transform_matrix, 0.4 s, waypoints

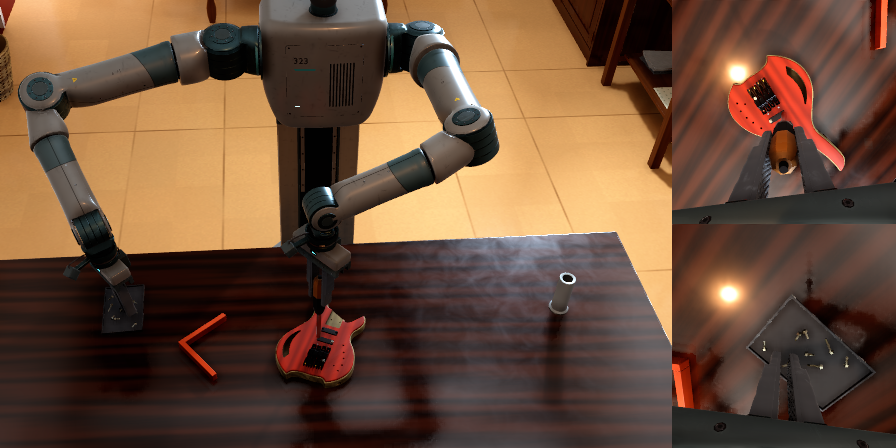R 488 -493 32, 4 17 -98, -80 -58 -13, 9. L 599 -41 177, 1 -1 -100, -74 -67 0, 27. Base. Camera 1805 -134 1547, -72 7 -69, 8 100 3
right matrix: 0.594 -0.803 0.042 0.488 -0.797 -0.580 0.168 -0.493 -0.110 -0.133 -0.985 0.032; gripper: 0.009
left matrix: 0.669 -0.743 0.007 0.599 -0.743 -0.669 -0.010 -0.041 0.012 0.001 -1.000 0.177; gripper: 0.027
base: 0.000 0.000 0.000

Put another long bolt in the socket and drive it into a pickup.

right matrix: 0.293 -0.954 0.055 0.485 -0.934 -0.274 0.231 -0.485 -0.205 -0.119 -0.971 0.035; gripper: 0.010
left matrix: 0.669 -0.743 0.005 0.599 -0.743 -0.669 -0.012 -0.041 0.012 0.005 -1.000 0.173; gripper: 0.000
